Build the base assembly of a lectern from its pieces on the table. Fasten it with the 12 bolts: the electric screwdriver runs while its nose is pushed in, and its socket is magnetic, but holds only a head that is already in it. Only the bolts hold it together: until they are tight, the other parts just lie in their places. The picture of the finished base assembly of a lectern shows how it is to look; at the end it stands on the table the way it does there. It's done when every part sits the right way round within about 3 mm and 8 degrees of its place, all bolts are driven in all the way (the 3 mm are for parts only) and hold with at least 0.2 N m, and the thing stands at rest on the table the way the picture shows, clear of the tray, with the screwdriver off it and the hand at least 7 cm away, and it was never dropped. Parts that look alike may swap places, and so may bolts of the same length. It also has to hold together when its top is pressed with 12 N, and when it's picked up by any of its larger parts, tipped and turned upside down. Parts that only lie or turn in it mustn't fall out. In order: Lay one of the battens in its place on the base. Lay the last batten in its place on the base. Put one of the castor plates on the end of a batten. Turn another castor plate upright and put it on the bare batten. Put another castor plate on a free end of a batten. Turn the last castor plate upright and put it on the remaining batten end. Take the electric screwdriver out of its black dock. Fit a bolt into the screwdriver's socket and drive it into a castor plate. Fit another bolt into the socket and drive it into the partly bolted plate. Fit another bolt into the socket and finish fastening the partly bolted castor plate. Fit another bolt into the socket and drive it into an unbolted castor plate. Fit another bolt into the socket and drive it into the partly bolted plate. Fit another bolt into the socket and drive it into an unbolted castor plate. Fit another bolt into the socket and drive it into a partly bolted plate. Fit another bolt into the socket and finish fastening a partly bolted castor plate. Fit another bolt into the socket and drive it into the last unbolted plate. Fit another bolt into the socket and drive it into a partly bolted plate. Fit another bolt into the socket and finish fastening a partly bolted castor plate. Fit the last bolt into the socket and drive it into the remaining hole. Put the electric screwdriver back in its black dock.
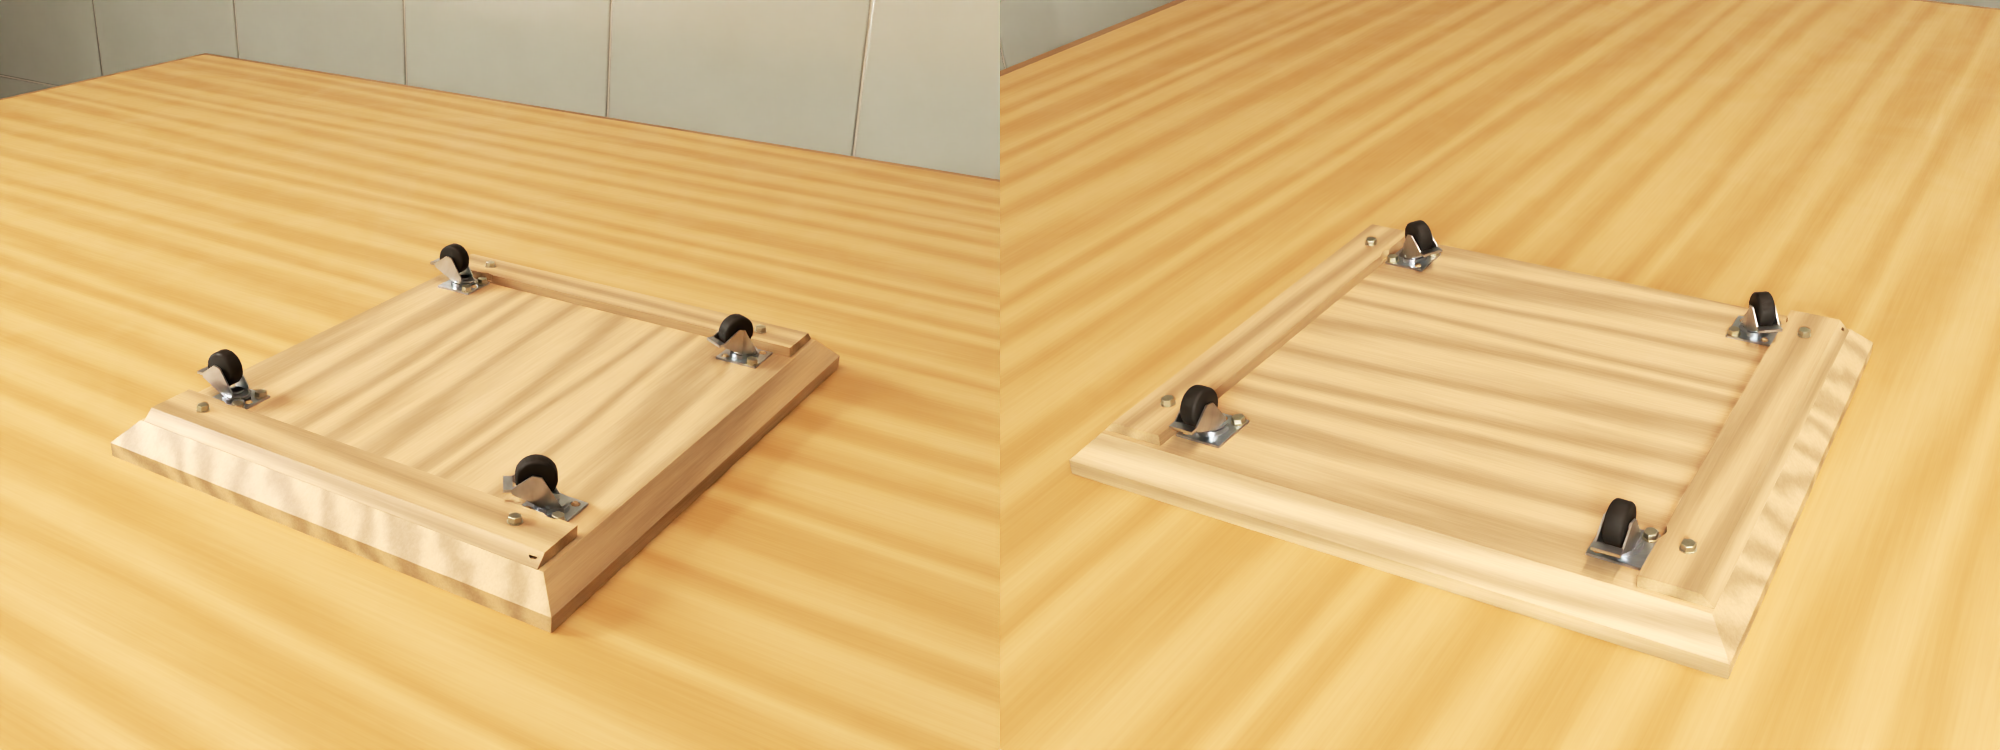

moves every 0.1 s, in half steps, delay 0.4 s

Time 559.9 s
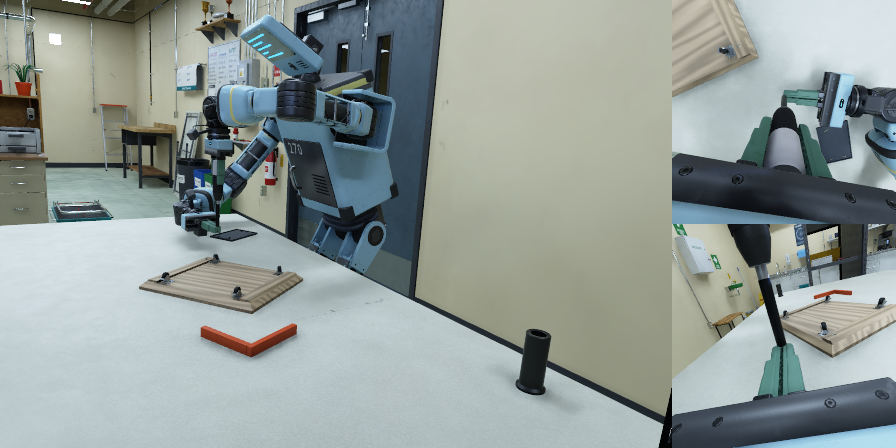C512 R416584614569504427427499431002e402563725 L416548615501600500444501583031e476487568

hold
hold
hold
hold
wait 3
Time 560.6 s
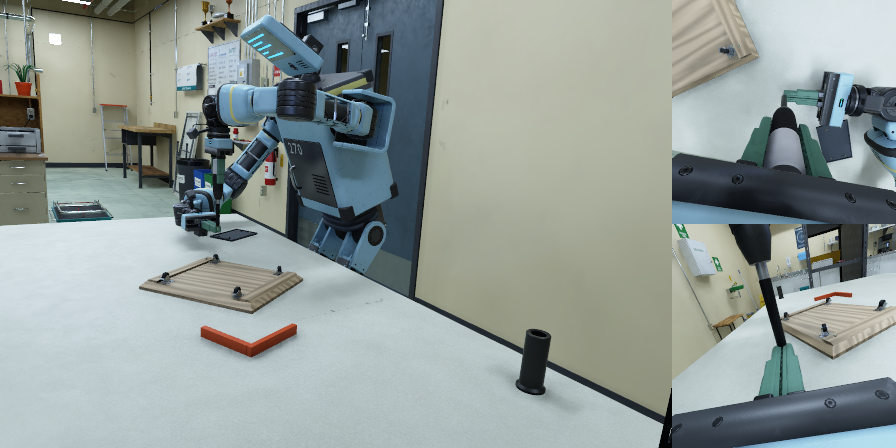C512 R416584614569504428427499431001e402563725 L416548615501600500444501583031e476487568

hold
hold
R500500500500500498514
R500500500500500498511
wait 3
L500496500
L500490500
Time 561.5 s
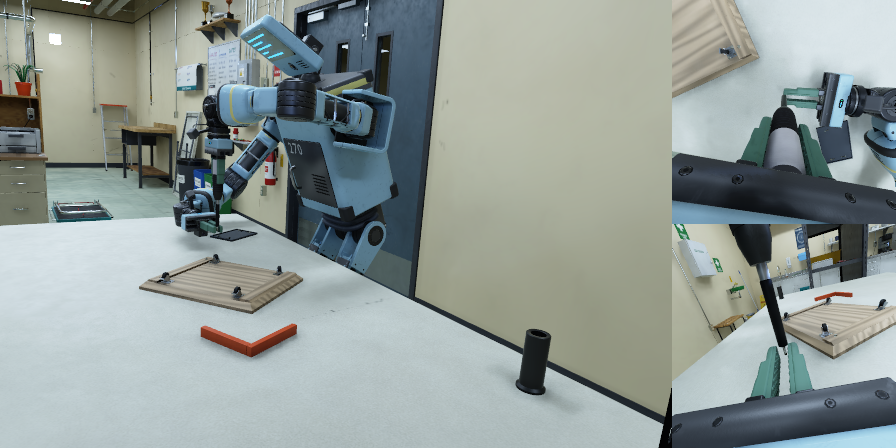C512 R416584614569504428428500431011e402563725 L416548615500600499444501583031e476487568

L500478500
L500468502e502478502
L500468500
L500476500
L500486500
hold
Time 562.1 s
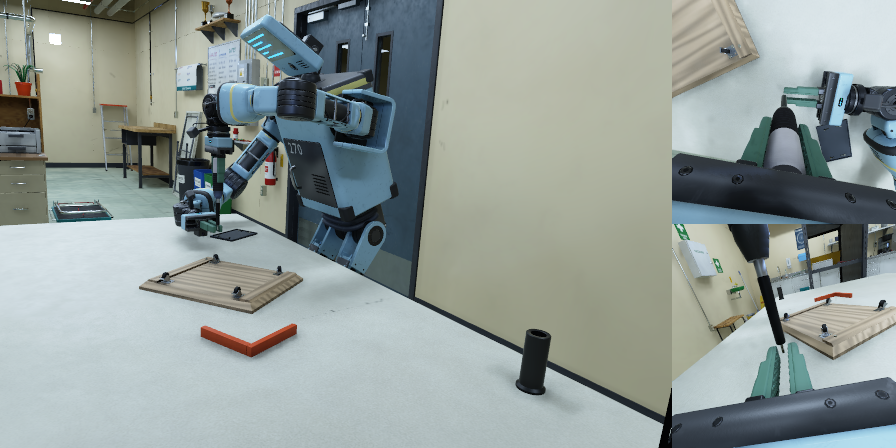C512 R416584614569504428427500431012e402563725 L416545615501600500444501583031e477485568

hold
hold
hold
hold
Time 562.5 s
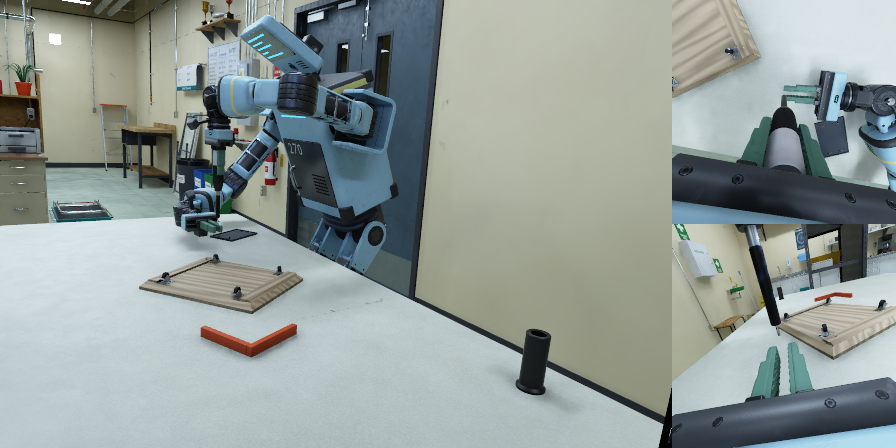C512 R416584614569504428427500431012e402563725 L416541615501600500444501583031e477483568

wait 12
R500500502500500500503 L500498498
R500500504508500498500 L503500490
R498502508520502495494 L509500477
R499504516535504490500 L518502459
R498508526551508483500 L522504441
R496510534563512480500 L530506424
R496510540569516478500 L535504414e566504470
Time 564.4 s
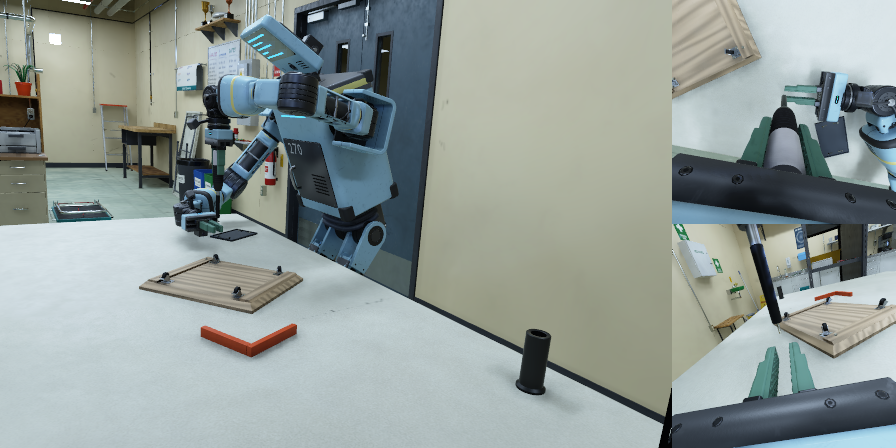C512 R416584615569506428427504431012e401562727 L416542613501600500444501583031e479484567

R494510540571522478500 L537504412
R494510540571526478500 L535504414
R492506539567530480500e441414512 L533504416
R494508538563532482500 L531506420
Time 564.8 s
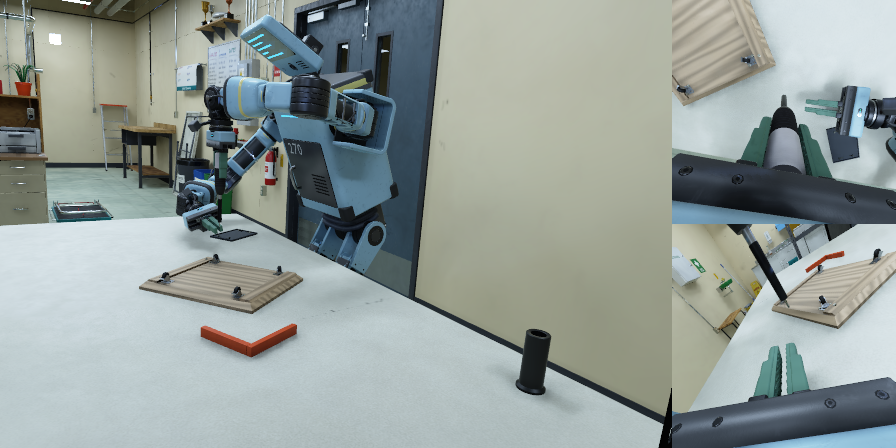C512 R415586621565527429425538446007e390555736 L422543599501600500444500583031e491485561

R494506538559534484500 L529504422
R496510538557538485500 L530504424
R494506536555540489500 L528502426e542502494
R494506536554542491500e475434483 L530502428
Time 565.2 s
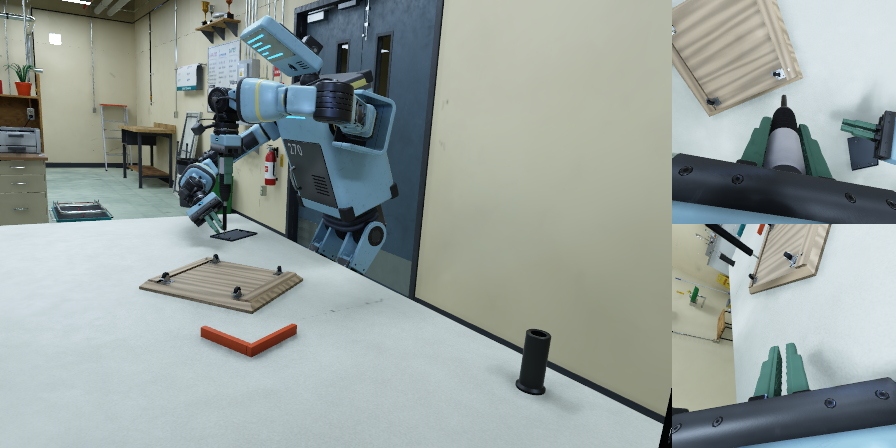C512 R414588629557552437427567489007e377538739 L429544581501600500444500583031e504488557

R494504536552544493500 L532502428
R494502536550548493500 L532502426
R496506540548552495500e493476490 L534506424
R492504541548556499500 L533502422
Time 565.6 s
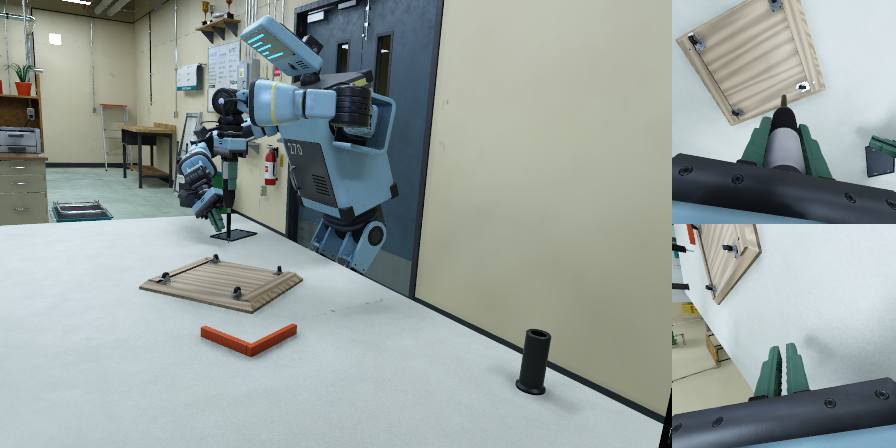C512 R413589638547572448437568538007e371524737 L436546564501600500444500583031e514489555

R493504543548562501500 L535502418
R493502545548566505500 L537504412
R493504547545570509500 L539506408e514500501
R491504547541572514500 L539504410
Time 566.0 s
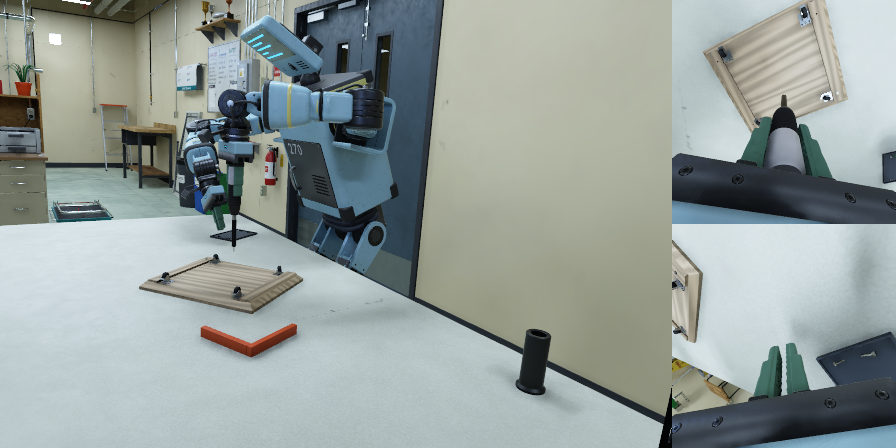C512 R412590646533587463462548579007e369516735 L443546548501600501444500583031e521491555

R493508543535564514500 L537506416
R496516538529554512500 L534516426
R496516526519540511500 L525514442
R497516518512524507500 L516516461
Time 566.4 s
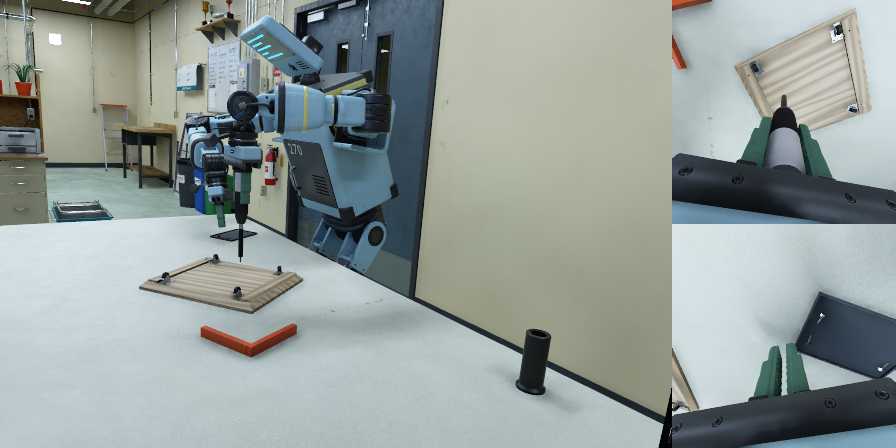C512 R410591656514597482507517598007e369512730 L451547528500600501444500583031e524491555

R499514510506512504500 L509512479
R500512502 L504508492
R500508500 L500504498
hold
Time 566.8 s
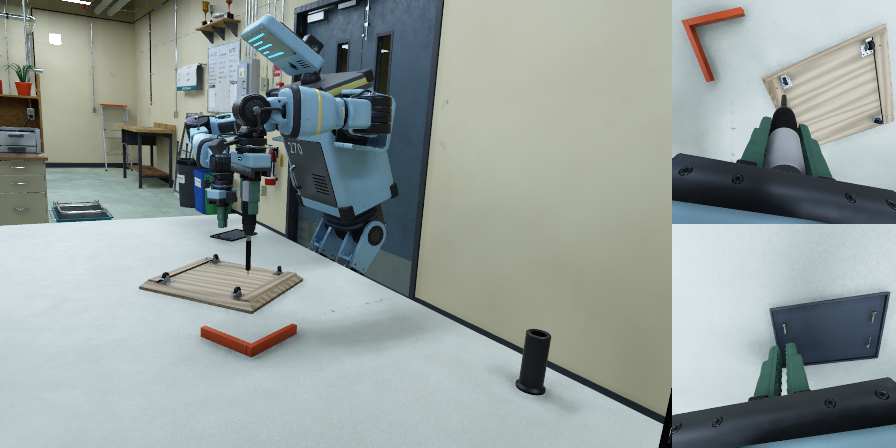C512 R409594663501600498541501591007e370514726 L458551514500600501444500583031e523494555

hold
hold
hold
hold
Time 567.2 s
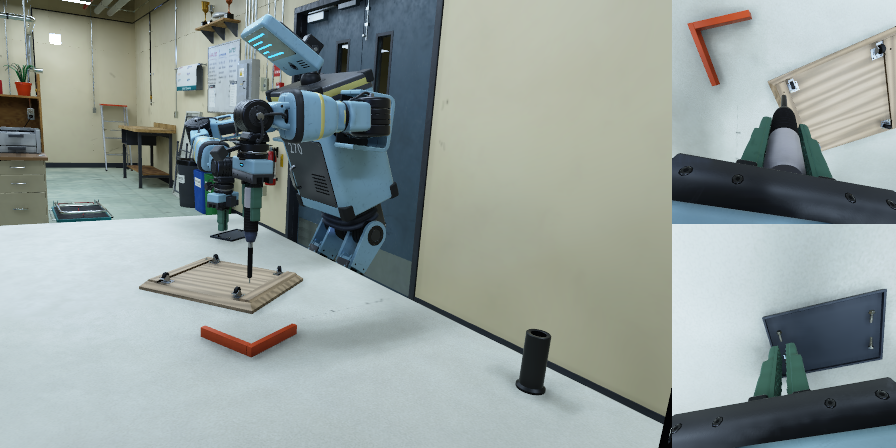C512 R409596664500600500544500590007e370516726 L459553512500600500444500583031e523494555

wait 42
L500500502
R498506500 L500506502
R498512500e498500496 L500512500
R498518502 L500520500e498502498
R498520502 L502524500
R498520500 L500522500
R500520500 L500520502
